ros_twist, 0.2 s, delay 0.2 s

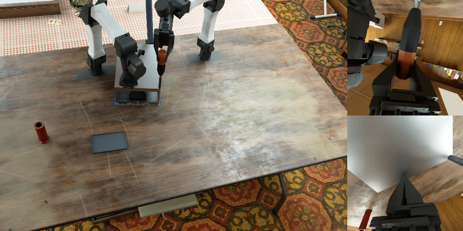R 303 -151 893, 7 11 -99, 48 87 13, 0. L 350 -51 1067, 88 -34 -34, 36 93 0, 34. Camera 1401 -410 2071, -58 25 -78, 29 95 9

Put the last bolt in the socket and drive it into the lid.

right_twist: {linear: {x: 0.000, y: 0.000, z: 0.000}, angular: {x: 0.00, y: 0.00, z: 0.00}}
right_gripper: {position: 0.000}
left_twist: {linear: {x: 0.000, y: 0.000, z: 0.000}, angular: {x: 0.00, y: 0.00, z: 0.00}}
left_gripper: {position: 0.023}
